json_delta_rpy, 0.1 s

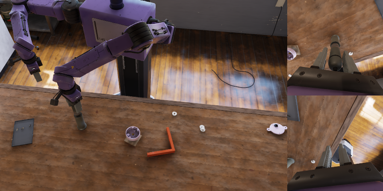R 374 -332 892, 1 1 -100, -65 -76 -1, 24. L 494 -32 935, 0 0 -100, -35 -94 0, 46. Base. Camera 1048 521 1923, -58 -22 -79, -36 93 0

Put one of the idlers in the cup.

{"left": {"position": {"x": -0.2, "y": 0.4, "z": 15.5}}}
